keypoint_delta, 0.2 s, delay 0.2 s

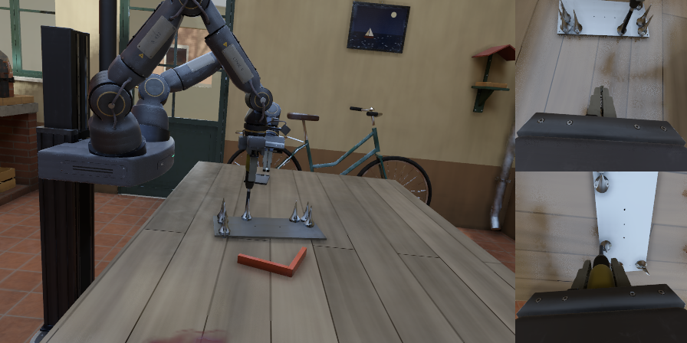R 6 274 1099, -1 100 1, 15 1 -99, 35. L 59 299 1325, -1 81 -59, -100 -4 -3, 2. Base. Camera 415, 2 23 97, 100 -9 0

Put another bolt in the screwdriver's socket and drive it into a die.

R499506499505500466495499533 L503496477503497496494495494
